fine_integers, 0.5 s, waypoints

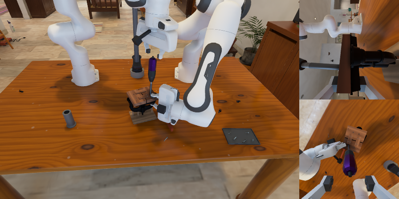R 423 74 358, 6 -6 -100, -79 -62 -1, 60. L 461 74 133, -53 -85 0, 0 0 -100, 34. Camera 1118 3 669, -78 6 -63, 7 100 1
42257,7361,35758,27949,-13608,1215,5971,46076,7371,13266,-5460,-18999,19013,3361

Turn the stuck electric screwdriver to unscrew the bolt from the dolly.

42254,7178,35424,28918,-11350,1190,5971,46084,7386,13193,-5472,-19063,19010,0
